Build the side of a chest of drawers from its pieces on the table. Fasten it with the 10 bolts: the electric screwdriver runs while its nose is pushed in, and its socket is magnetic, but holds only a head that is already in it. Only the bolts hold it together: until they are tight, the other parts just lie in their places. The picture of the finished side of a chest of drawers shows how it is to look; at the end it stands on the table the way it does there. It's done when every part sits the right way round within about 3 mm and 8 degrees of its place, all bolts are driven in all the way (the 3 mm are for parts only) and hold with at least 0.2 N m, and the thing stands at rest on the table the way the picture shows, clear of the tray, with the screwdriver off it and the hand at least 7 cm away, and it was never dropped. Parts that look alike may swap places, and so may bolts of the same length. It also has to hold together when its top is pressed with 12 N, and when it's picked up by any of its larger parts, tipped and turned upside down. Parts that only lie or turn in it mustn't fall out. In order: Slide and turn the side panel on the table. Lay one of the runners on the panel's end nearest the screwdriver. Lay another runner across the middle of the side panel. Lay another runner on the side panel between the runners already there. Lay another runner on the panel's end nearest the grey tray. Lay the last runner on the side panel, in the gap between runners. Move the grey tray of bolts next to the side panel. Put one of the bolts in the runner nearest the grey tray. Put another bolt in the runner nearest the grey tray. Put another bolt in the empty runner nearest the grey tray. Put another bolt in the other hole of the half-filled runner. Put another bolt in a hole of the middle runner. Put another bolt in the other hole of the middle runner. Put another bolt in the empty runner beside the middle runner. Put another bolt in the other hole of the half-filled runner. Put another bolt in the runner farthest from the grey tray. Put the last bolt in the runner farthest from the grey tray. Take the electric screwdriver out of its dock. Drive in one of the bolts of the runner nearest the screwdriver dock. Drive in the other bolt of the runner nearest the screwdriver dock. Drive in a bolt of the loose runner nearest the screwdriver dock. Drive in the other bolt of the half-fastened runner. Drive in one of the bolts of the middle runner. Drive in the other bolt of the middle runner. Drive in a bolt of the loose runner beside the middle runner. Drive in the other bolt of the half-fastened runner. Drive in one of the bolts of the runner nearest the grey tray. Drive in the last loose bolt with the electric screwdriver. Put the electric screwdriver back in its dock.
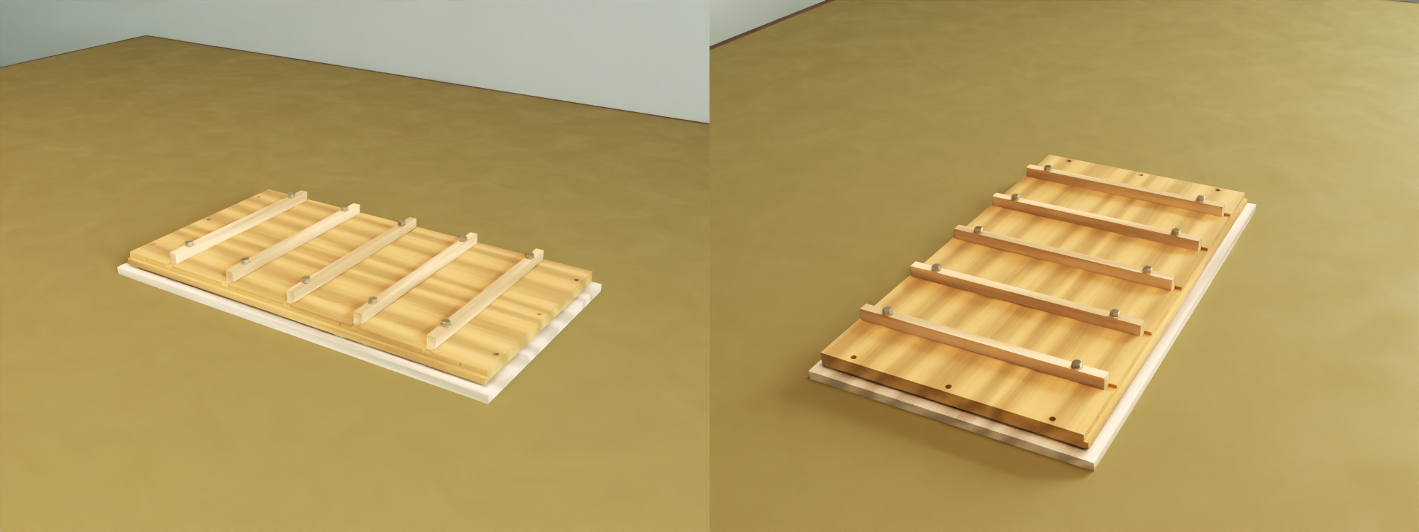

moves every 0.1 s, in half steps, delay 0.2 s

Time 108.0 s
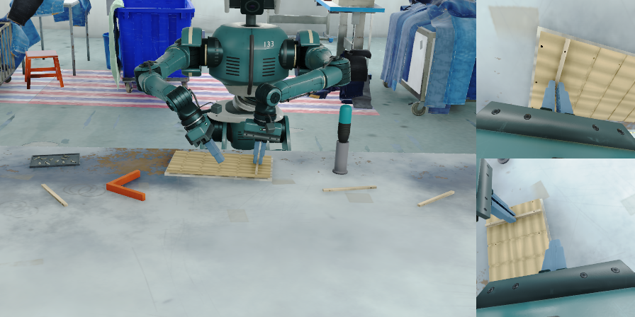C521 R489660672558581494490500401000e429617744 L518671697491600500401491508005e580608743

L502504498500500490500
L502504500500500490500
L502504500500500492500
L500504500
L498506500500500498500
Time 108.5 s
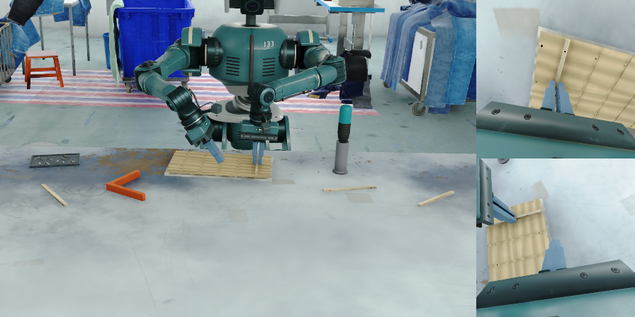C521 R489660672558581494490500401000e429617744 L518671697499600500400499508005e576606743

hold
hold
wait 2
Le502518500
Re500498500
Le500510500
